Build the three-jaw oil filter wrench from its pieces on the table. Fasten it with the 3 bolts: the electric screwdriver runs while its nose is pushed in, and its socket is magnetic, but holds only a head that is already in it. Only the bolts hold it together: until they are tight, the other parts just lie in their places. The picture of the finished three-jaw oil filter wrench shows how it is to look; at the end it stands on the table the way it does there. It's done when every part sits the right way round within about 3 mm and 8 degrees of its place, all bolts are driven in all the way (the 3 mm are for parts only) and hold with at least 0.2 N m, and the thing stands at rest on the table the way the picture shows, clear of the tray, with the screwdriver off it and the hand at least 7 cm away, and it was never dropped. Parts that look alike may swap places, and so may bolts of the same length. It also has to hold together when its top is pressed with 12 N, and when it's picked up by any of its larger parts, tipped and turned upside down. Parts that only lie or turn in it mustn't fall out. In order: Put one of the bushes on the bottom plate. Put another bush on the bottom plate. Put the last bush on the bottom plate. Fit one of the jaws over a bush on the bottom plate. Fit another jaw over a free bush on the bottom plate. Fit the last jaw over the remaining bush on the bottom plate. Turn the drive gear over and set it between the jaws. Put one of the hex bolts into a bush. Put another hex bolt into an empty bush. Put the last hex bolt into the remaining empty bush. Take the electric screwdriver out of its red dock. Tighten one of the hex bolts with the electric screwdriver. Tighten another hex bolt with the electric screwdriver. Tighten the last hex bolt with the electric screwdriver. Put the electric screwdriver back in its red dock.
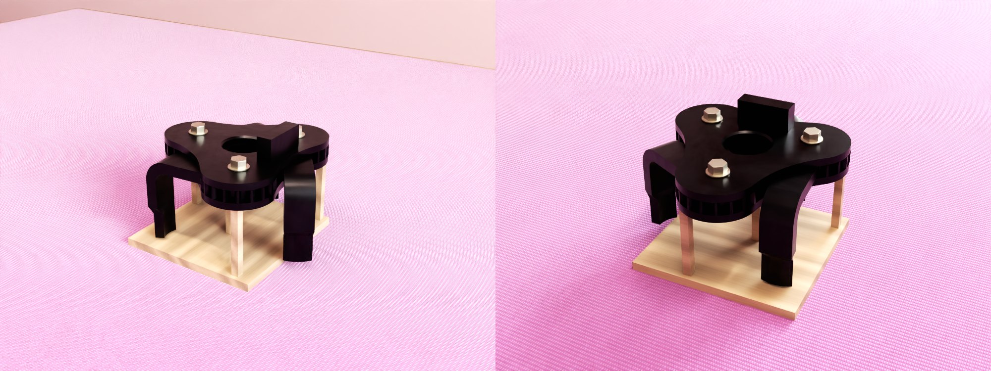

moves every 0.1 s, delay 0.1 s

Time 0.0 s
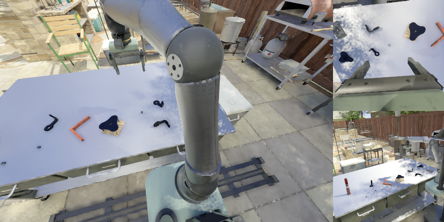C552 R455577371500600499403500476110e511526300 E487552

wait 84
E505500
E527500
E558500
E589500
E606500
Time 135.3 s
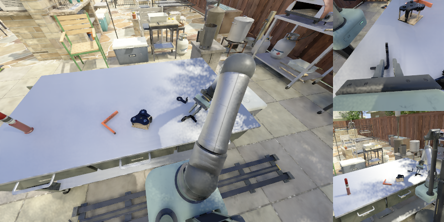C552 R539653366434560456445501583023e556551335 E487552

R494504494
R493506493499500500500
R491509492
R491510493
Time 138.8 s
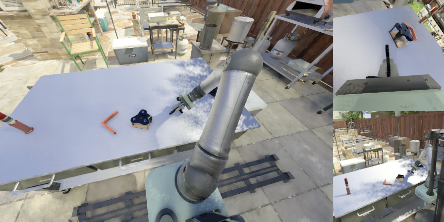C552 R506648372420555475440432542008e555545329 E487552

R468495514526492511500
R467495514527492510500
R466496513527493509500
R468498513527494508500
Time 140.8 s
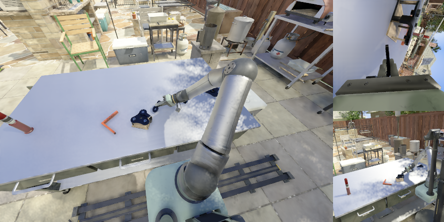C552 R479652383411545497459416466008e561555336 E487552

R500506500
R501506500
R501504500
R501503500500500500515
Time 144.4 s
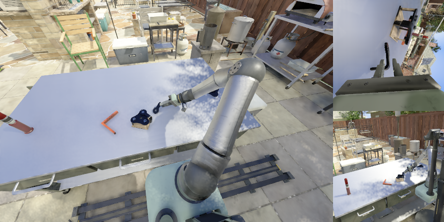C552 R490648383411545498459416466022e565551330 E487552

R505477500495504493500
R498482500491506488500
R495491500487509483500
R492497499485511479500
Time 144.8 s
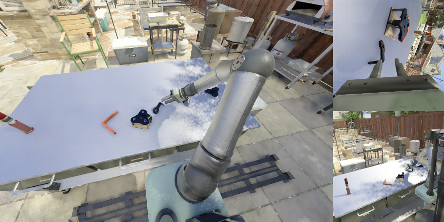C552 R492640383418557498445419479036e553539323 E487552

R491499499486514478500
R491499499487515477500
R491499499488516477500
R491499500489518477500
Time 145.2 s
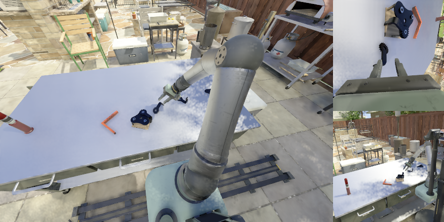C552 R488640382442581499419442509036e535531316 E487552

R492499499491519478500
R492498499493520478500
R492498499494520477500
R492500499495519478500
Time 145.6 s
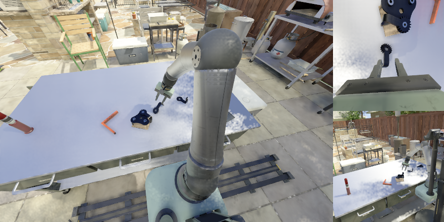C552 R484639382472596500412474539036e520529311 E487552

R494505499497517481500
R496510499499513486500
R497515499500508492500
R499517500500504496500
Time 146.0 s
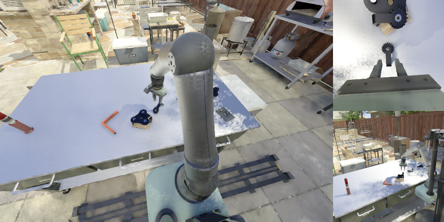C552 R482642382497600500419498559036e510532313 E487552

R500513501500502498500
R500507500
R500503500
hold
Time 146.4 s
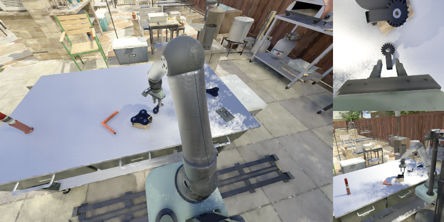C552 R482647382500600500421500561036e508533314 E487552

hold
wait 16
R500502500
R500505499500499500500
R500509499
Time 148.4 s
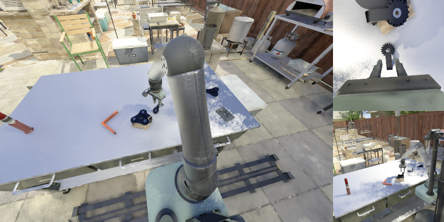C552 R482648382500600500421500561036e508533315 E487552

R500511499500499500500
R499512500
R500511500
R500508500
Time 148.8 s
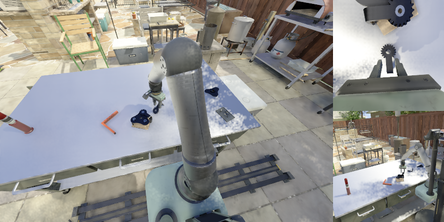C552 R482653382500600500420500560036e507535317 E487552

R500505501
hold
R500501500
R500500500500500500474
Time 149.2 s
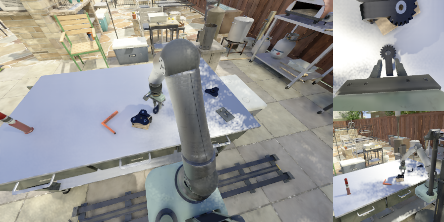C552 R482654382500600500420500560036e507536318 E487552

hold
hold
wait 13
R500497500
R500492499
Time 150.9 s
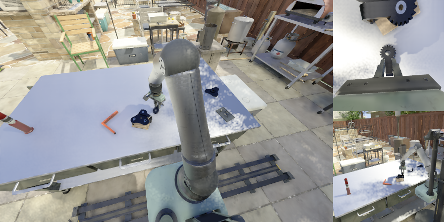C552 R482654382500600500420500560020e507536318 E487552

R500483499500499500500
R499474499500497499500
R497469496500492498500
R495467492500486497500
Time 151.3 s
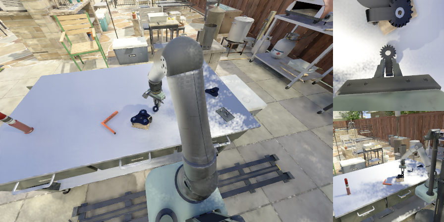C552 R481646381501600500418501557020e508532312 E487552

R494467490501479496500
R493466488501473494500
R491466486500471493500
R490467485500471493500
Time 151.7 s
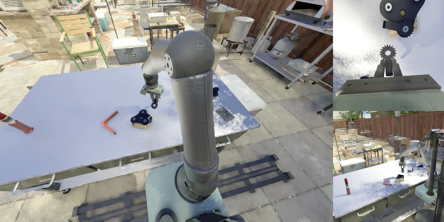C552 R479631376508600502403507525020e511527303 E487552

R489471485499471493500
R489477485498471492500
R490486485497470492500
R491492485497470492500
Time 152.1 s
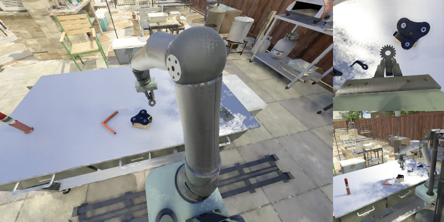C552 R474620369517598506404518480020e511524297 E487552

R490497484496471491500
R489500483496471491500
R491501484495471491500
R491500484494471491500
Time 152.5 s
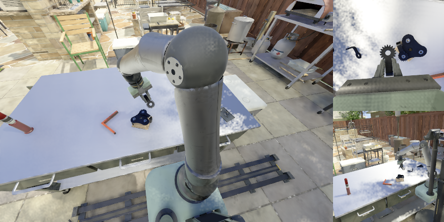C552 R470619362526596510426527439020e510524295 E487552

R492500485493472490500
R492499485493472490500
R491500484493473490500
R490501483492473490500
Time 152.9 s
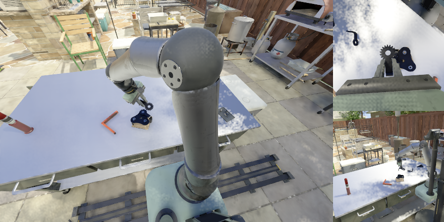C552 R467619355535593514464527411020e508524294 E487552

R490503483491473489500
R490505483491473489500
R491507484490474489500
R492508486490476490500
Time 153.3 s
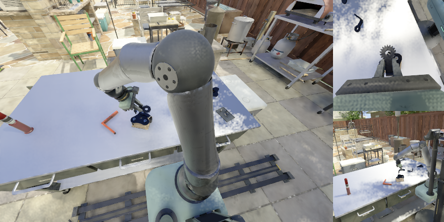C552 R463620348543588518508516402020e504526295 E487552

R493511489490480493500
R495515491491484498500
R498522495493490504500
R500526499495496508500
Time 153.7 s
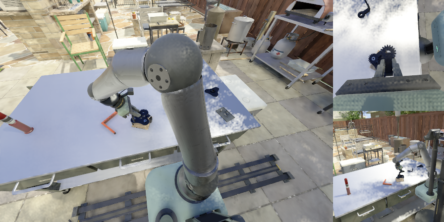C552 R460627343544588518536501407020e502527297 E487552

R501526502496499509500
R501524502496500509500
R502517501497500507500
R502510500498500505500
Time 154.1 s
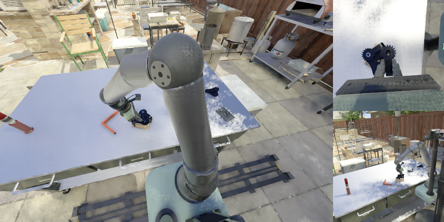C552 R461638344532594513538500408020e504527300 E487552

R500504500
hold
hold
hold
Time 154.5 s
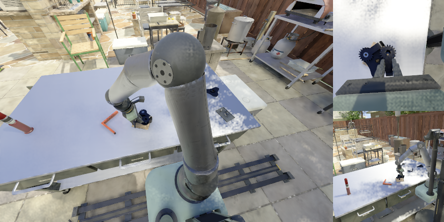C552 R461640344529595512538500408020e504527300 E487552

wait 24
R500501500
R499502500
R498503500
R498504500500499500500
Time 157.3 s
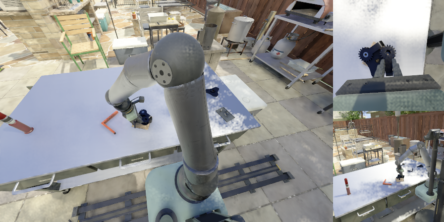C552 R461641344529595512538500408020e503528301 E487552

R498503500
R497502500
R497501500501500499500
R499501499501500498500
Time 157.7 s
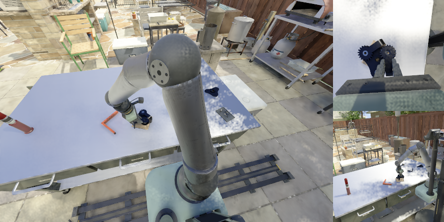C552 R459642344530595513539500408020e502529302 E487552

R499501499501500498500
R499501500501500497500
R499501500501500496500
R500502499502500496500
